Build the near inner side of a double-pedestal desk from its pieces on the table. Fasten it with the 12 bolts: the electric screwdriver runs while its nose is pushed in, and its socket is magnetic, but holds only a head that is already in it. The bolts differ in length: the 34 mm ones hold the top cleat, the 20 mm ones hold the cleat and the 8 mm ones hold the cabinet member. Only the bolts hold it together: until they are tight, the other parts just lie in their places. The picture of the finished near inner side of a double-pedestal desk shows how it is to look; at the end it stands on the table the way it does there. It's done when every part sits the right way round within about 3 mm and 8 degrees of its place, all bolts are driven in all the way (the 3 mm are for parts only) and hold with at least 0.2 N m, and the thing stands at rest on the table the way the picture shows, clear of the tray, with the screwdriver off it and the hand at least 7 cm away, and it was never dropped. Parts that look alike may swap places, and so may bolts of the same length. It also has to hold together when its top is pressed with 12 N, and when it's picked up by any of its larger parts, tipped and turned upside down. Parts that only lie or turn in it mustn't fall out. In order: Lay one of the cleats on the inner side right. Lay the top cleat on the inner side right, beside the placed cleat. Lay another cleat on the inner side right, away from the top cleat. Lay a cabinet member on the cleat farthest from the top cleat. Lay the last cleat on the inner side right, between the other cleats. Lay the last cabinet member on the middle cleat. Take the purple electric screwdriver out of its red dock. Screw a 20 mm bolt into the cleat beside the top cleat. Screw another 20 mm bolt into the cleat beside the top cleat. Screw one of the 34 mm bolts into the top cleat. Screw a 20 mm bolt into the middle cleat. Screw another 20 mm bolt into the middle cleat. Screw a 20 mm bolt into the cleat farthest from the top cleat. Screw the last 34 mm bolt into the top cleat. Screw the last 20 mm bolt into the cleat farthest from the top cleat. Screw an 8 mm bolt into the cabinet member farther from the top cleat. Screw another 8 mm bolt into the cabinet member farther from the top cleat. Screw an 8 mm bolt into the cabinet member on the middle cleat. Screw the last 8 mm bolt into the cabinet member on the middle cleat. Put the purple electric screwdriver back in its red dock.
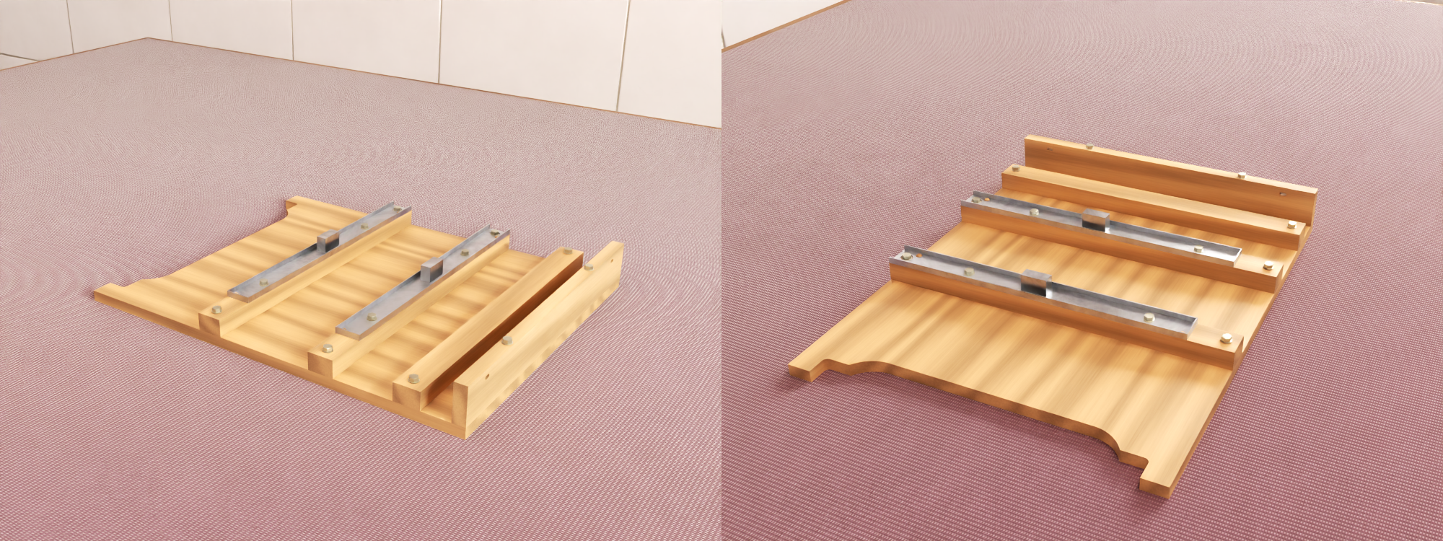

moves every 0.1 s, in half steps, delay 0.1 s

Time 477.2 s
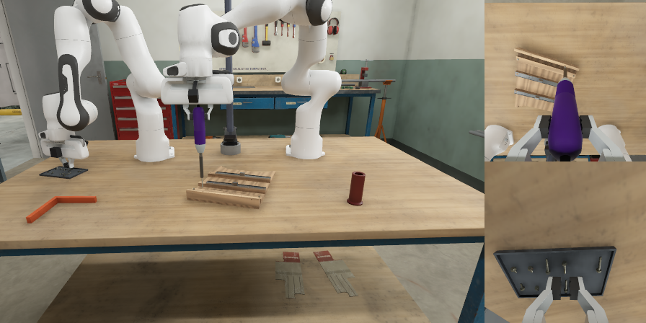C520 R327602517499600498596500471010e369453537 L472541451500600500400500497034e558456530

R500514500 L502508499
R500514500 L501508502
R500510500 L500508500
R500506500 L500506500
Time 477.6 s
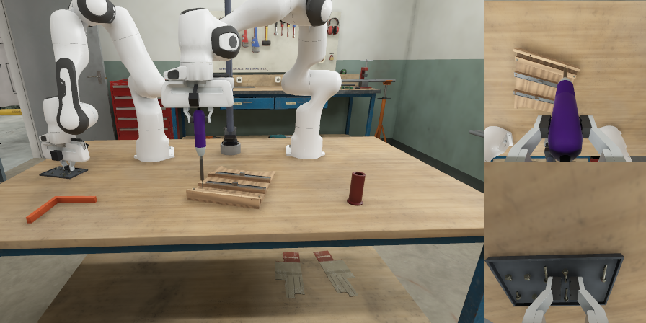C520 R327606517499600498596500471010e365455536 L472543451500600500400500497034e557457529

L500504500
R500502500
R500500500500500500490 L500500500
hold
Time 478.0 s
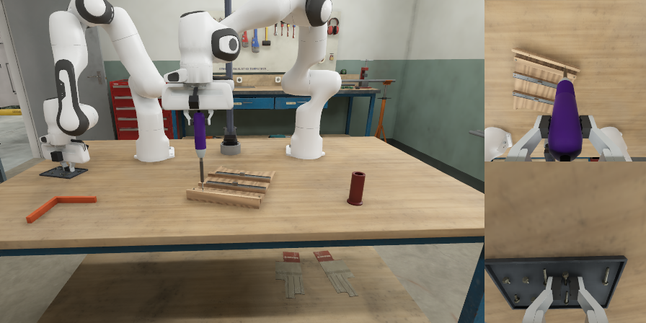C520 R326606517499600498596500471010e364456536 L472545451500600500400500497034e557457529

hold
hold
hold
hold
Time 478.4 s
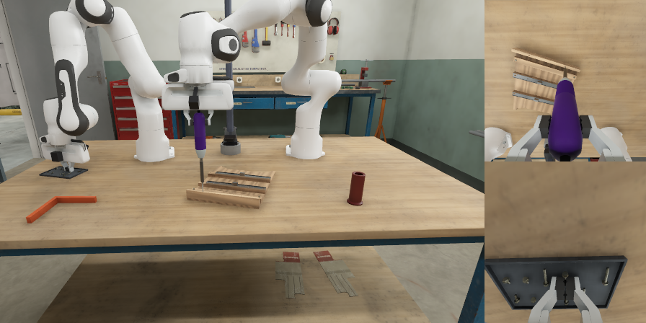C520 R326606517499600498596500471002e364456536 L472545451500600500400500497034e557457528

hold
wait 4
Re489500517 Le487498513
hold
hold
